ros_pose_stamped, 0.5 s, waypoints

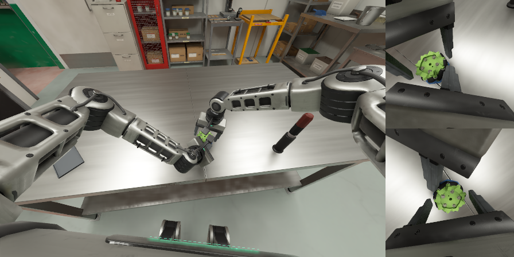R 484 -22 39, 3 17 -98, 16 97 17, 88. L 440 -40 21, 68 -42 -60, -71 -58 -40, 0. Base. Head 5 50. Camera 116 7 527, 64 6 -77, 9 -100 0
right_pose: {position: {x: 0.4840, y: -0.0221, z: 0.0391}, orientation: {x: 0.082, y: 0.993, z: 0.087, w: 0.006}}
right_gripper: {position: 0.0881}
left_pose: {position: {x: 0.4404, y: -0.0402, z: 0.0212}, orientation: {x: 0.769, y: -0.456, z: 0.448, w: 0.005}}
left_gripper: {position: 0.0000}
base: {forward: 0.0000, left: 0.0000, turn_left: 0.000}
head: {pan: 0.088, tilt: 0.874}

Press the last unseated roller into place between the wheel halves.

right_pose: {position: {x: 0.4833, y: -0.0190, z: 0.0392}, orientation: {x: 0.088, y: 0.992, z: 0.087, w: 0.006}}
left_pose: {position: {x: 0.4407, y: -0.0408, z: 0.0201}, orientation: {x: 0.769, y: -0.457, z: 0.447, w: 0.006}}
